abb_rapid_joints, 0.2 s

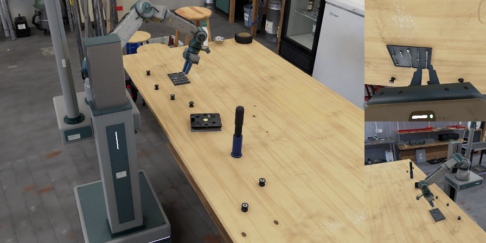R joints 49 60 -38 76 44 77 -10, 293 -511 74, 10 33 -94, -99 -6 -12, 17. Torso joints 496. Base. Camera -1564 210 1006, 79 -30 -54, -36 -93 -1
MoveAbsJ [48.8,60.3,-37.8,75.8,43.7,77.2,-10.5], vmax, fine, tool0;
g_MoveTo 16.7;
Set_torso [496.0];
Set_base [0.0,0.0,0.0];

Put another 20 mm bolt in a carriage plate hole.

MoveAbsJ [49.7,67.4,-36.4,61.8,44.8,86.5,4.2], vmax, fine, tool0;
Set_base [-0.1,0.0,0.0];
